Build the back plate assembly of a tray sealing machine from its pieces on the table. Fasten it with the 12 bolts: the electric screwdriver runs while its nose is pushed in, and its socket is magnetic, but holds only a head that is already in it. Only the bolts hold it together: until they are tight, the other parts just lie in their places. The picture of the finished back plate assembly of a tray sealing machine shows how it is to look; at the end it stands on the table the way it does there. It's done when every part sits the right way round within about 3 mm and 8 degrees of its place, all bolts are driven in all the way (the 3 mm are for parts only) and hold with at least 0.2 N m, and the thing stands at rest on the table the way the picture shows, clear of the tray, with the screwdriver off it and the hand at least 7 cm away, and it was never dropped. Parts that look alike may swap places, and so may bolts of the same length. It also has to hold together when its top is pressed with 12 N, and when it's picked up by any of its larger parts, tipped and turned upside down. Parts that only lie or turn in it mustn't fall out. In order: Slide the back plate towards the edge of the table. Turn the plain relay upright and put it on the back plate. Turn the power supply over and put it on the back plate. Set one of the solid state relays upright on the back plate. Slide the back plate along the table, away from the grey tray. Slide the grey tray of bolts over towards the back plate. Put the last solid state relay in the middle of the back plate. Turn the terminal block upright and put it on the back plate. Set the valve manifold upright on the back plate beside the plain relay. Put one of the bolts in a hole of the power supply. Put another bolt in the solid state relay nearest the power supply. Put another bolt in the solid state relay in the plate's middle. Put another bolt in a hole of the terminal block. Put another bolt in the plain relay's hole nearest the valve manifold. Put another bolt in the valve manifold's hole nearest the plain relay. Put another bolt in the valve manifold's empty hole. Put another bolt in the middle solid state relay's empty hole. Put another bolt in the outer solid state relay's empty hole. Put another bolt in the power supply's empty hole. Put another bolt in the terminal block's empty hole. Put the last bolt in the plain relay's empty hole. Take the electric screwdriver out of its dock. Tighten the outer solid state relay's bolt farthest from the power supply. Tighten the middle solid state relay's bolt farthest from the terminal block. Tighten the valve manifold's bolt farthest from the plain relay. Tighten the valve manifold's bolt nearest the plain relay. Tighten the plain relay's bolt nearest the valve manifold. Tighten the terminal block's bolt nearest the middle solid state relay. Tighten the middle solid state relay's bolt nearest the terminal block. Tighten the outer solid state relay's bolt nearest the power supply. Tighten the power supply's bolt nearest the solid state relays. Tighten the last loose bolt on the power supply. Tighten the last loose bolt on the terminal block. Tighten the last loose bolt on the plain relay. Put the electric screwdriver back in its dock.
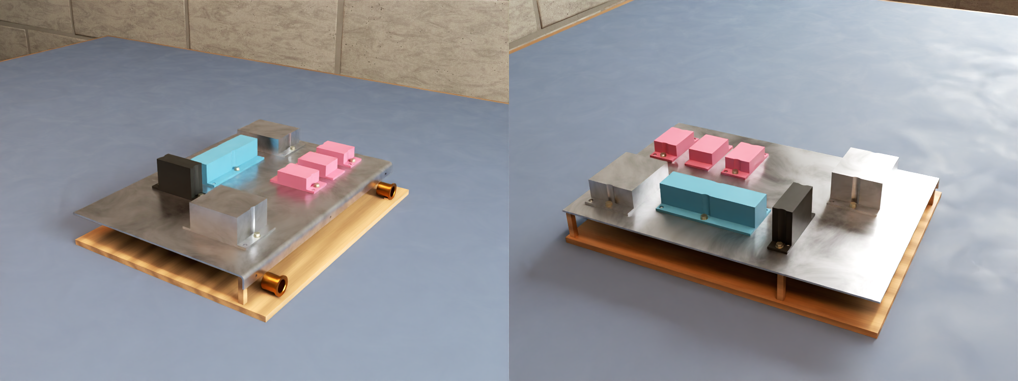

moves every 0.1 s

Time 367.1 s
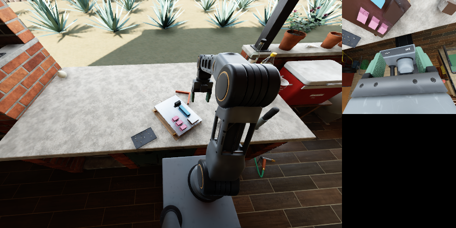C554 R542623358499593464600500499077e541544298 E496554

R536523492508509499500
R537524493508510499500
R536523493508510499500
R536524493508509498500
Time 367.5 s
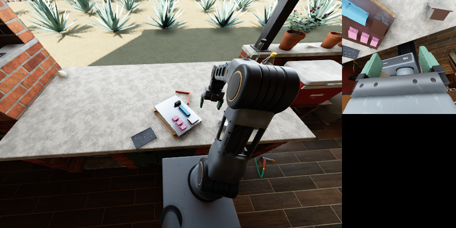C554 R558633355495597476599501484088e546543295 E496554

R535525493507508498500
R534527493507508498500
R534528493507509498500
R534528492507509497500
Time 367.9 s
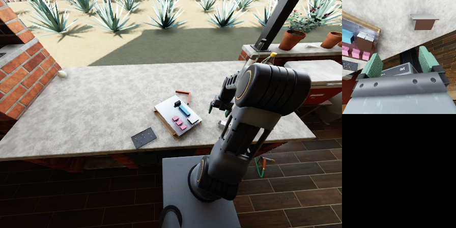C554 R571643353495599486596501473088e552544296 E496554

R533529493507508497500
R532528493507508497500
R528527494505507497500
R522523495504505498500
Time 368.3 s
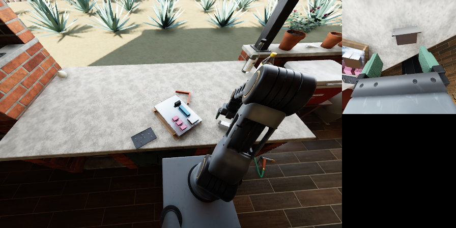C554 R586656350498600496592501461088e559547299 E496554

R515518497503504498500
R508512498
R503507500
hold
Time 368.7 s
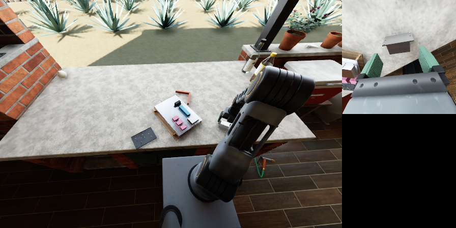C554 R591663349500600499590500457088e563550301 E496554

R500500500
hold
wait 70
R500501500
R500503500
